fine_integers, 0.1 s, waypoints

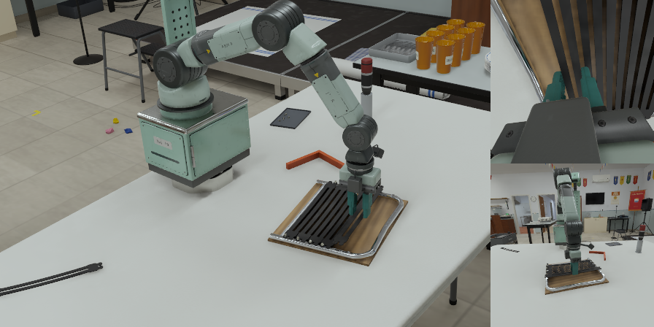R 534 54 49, 0 0 -100, -97 -23 0, 27. Camera 1361 -1194 1006, -62 63 -47, 74 67 -8
53386,5373,4889,24574,-19525,58,2709

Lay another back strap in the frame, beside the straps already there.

53416,5514,3865,24589,-19537,64,2099
